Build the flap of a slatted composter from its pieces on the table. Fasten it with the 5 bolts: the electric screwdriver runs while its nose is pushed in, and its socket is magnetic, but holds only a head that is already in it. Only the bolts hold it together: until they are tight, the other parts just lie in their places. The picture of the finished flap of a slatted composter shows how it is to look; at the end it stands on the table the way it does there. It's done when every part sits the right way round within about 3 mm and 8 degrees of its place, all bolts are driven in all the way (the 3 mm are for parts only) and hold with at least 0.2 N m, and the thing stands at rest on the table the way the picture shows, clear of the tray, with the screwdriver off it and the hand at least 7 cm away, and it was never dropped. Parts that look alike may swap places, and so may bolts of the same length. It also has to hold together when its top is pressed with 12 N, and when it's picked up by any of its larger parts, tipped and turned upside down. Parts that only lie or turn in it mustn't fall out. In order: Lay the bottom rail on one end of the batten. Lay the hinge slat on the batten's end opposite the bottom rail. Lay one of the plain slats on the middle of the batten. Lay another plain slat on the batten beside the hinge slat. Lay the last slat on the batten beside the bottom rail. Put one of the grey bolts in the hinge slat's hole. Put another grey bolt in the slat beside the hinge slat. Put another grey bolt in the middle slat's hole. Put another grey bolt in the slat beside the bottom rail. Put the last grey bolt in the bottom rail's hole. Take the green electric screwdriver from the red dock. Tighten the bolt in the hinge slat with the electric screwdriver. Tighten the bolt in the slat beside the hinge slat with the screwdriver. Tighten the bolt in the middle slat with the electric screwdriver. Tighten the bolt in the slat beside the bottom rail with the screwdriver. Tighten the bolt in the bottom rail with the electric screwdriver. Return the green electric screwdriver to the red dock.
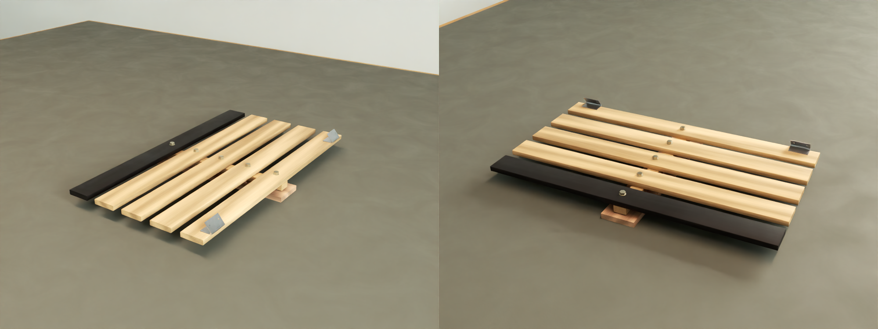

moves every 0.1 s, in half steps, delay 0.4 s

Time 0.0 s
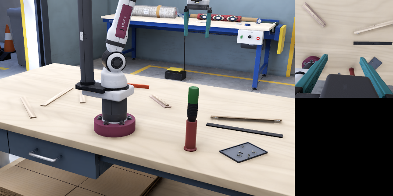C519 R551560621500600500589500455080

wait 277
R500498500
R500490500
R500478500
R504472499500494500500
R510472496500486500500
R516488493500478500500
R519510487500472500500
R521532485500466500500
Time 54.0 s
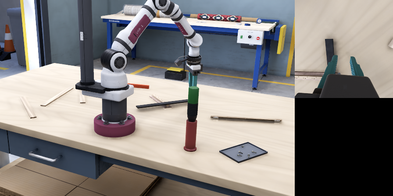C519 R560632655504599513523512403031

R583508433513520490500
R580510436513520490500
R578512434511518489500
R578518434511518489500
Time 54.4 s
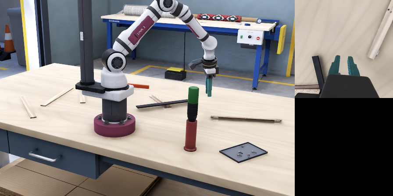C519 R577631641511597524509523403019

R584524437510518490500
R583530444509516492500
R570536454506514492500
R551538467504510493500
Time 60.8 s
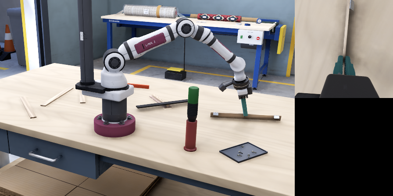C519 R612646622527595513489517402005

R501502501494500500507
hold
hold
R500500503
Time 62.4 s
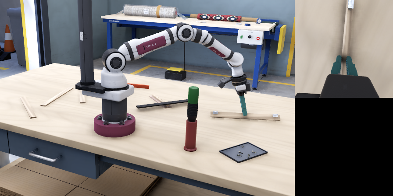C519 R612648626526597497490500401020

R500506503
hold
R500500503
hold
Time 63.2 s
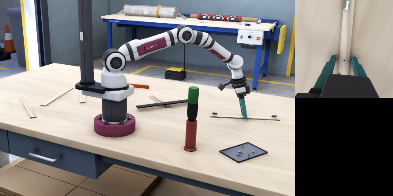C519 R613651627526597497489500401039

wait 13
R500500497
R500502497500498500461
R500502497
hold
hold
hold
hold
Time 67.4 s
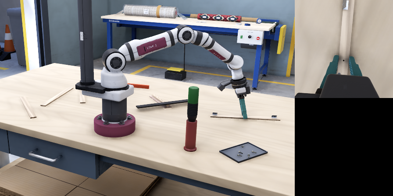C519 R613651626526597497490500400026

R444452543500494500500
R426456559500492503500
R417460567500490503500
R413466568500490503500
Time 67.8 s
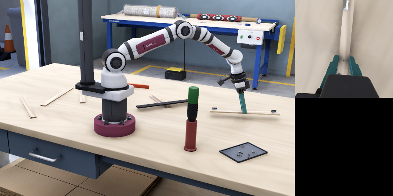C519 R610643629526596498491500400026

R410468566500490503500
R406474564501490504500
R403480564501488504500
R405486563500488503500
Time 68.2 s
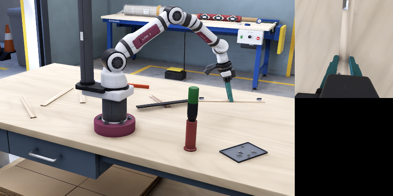C519 R594634642527596499498500400026

R409490564500486503500
R409492561500486503500
R405490560500486503500
R405492557500486503500
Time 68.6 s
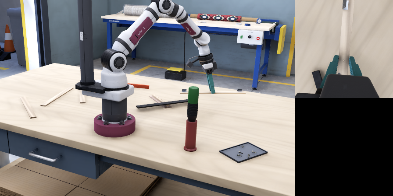C519 R574629655526596501506500400026

R405494557500486503500
R406498558500486503500
R405504560501484501500
R400512561501484501500
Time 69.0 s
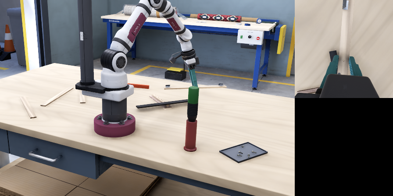C519 R555627667526597503516499401026

R396518563501484501500
R400526561500484503500
R409532558500486503500
R423542550501488501500
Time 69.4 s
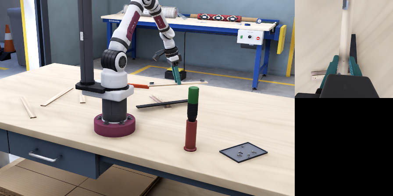C519 R535628680526596506526499403026

R440552542503490503500
R463550528503492503500
R483542514
R493532504
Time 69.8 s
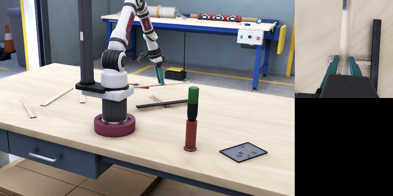C519 R517634692525596508535498406026

R496526501
R497516500
hold
R500502500
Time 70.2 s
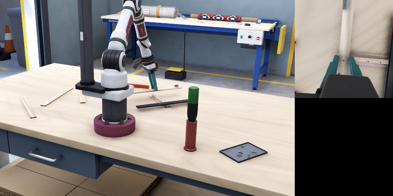C519 R512643695524597510538500408026

hold
hold
hold
hold
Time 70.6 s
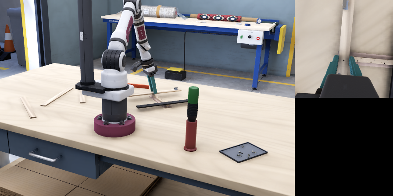C519 R512646695524597510538500408026

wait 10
R500502500499500499500
R499504499
R499506499
R500506497
R500504497
R499504499
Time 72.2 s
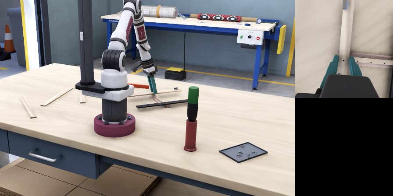C519 R512646695524597509538499408026

hold
R500502500
hold
hold
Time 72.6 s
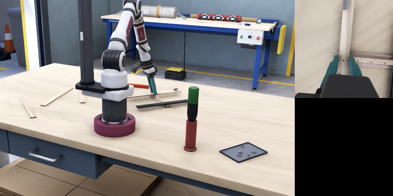C519 R511647695524597509538499408026

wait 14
R500500500500500500515
R500500500500500500505
hold
hold
hold
hold
hold
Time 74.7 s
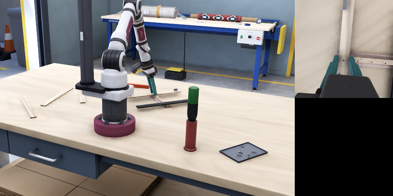C519 R511647695524597509538499408031

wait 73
R499492501
R499482501
R490466501499496501500
R479452501499492501500
R456446504496482501500
R433450506493470504500
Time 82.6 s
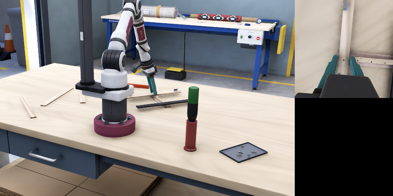C519 R511646695524597509538499408031

R419462509493464507500
R412474510493462507506
R411482512494462506500
R412486513494462506500
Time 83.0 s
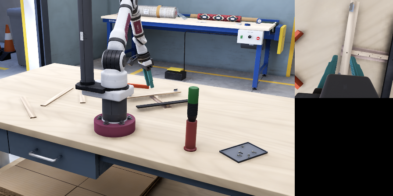C519 R503635696522597510550498413031

R414490512493462507500
R414494512491462506500
R414500512493462504500
R411502512494462506500
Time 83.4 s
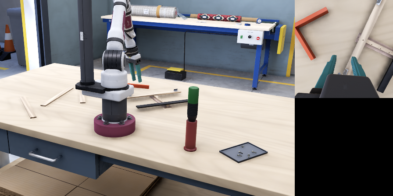C519 R485630698516598511571496430037

R408506512493462507500
R407510510493462507500
R404512510494462506500
R401512507494460506500
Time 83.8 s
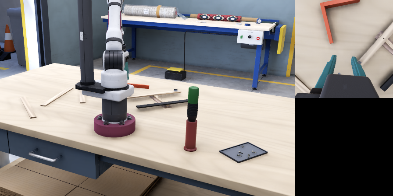C519 R467630701511599509588495452037

R397514509494460506500
R394518512494462506500
R395528513494462506500
R398538510494462506500
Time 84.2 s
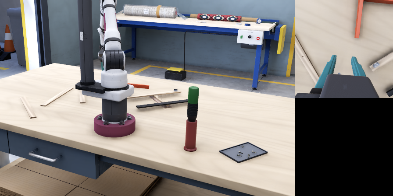C519 R447632703506600506597496478037

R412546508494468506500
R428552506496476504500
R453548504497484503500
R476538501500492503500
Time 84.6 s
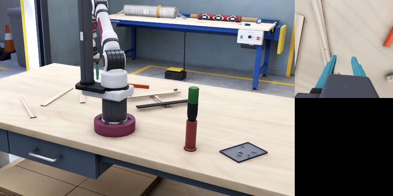C519 R426637705502600502600498506037

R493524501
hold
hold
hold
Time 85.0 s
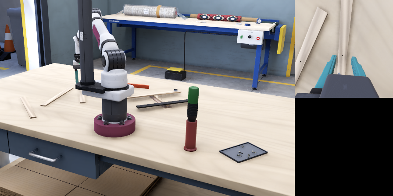C519 R416647706501600499598500518037

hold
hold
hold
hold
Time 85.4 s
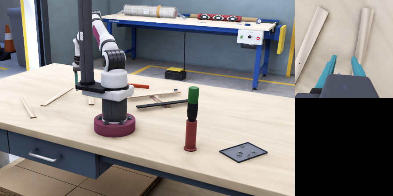C519 R416647706500600500598500518037

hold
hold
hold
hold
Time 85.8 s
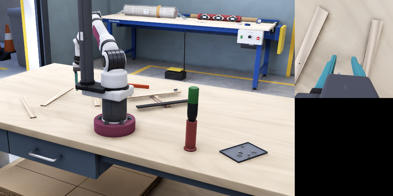C519 R416647706500600500598500518037

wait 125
R500496500
R500488500
R507478496
R520470492
R540472483
R564484471
R578504463
R574522464
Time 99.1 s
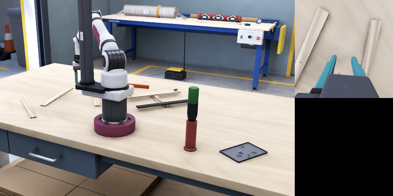C519 R417644705500600500598500518037

R555530471
R531530481
R513522490
R504510496
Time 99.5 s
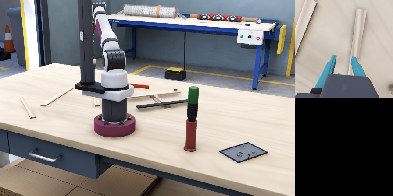C519 R430642699499600501598501518037

hold
hold
hold
hold
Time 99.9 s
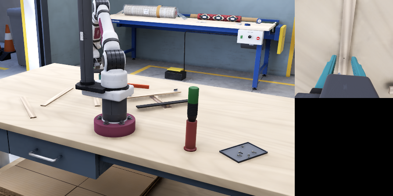C519 R435648696500600500598500518037

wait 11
R500502500
R500506500
R500508500
R500512500
R501516499
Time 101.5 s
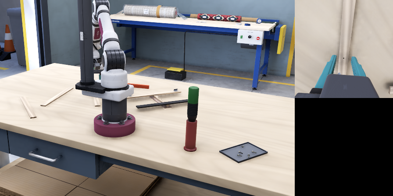C519 R435648696500600500598500518037

R501514499
R501510499
hold
R500502500
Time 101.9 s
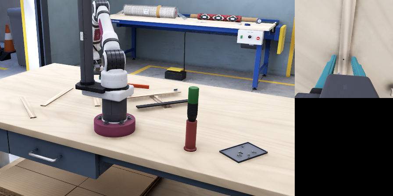C519 R436650696500600500598500518037

R500500500500500500463
hold
hold
hold
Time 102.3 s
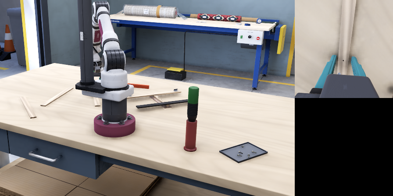C519 R436652696500600500598500518037

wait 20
R500494500
R499486499
R503472500500502500500
R510458499500504500500
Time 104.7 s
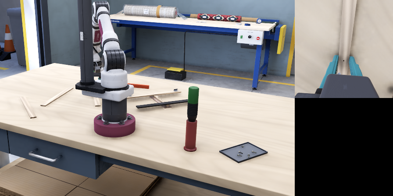C519 R436652696500600500598500518026

R531448495500512500500
R558444491499524499500
R578448488499532499500
R585456487499536499500
